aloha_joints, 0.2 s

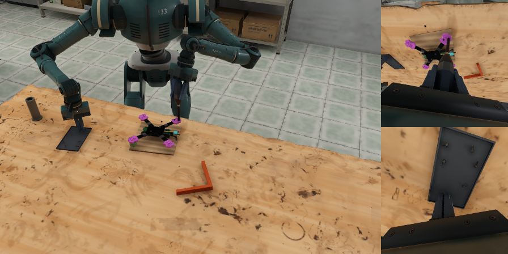R joints 46 57 -59 102 -113 88 22, 433 -305 17, 0 1 -100, 29 -96 -1, 2. L joints 61 44 -55 125 64 -90 34, 437 120 185, 37 -26 -89, 58 82 0, 34. Torso joints 349. Base. Camera 1518 138 905, -77 3 -63, 3 100 0
[1.060, 0.776, -0.964, 2.189, 1.118, -1.578, 0.596, 0.31, 0.804, 1.001, -1.022, 1.783, -1.969, 1.529, 0.384, 0.02, 0.349, 0.000, 0.000, 0.000]

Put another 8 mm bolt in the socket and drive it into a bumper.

[1.073, 0.756, -0.984, 2.200, 1.093, -1.606, 0.616, 0.00, 0.799, 1.042, -0.992, 1.842, -1.952, 1.493, 0.380, 0.00, 0.349, 0.000, 0.000, 0.000]
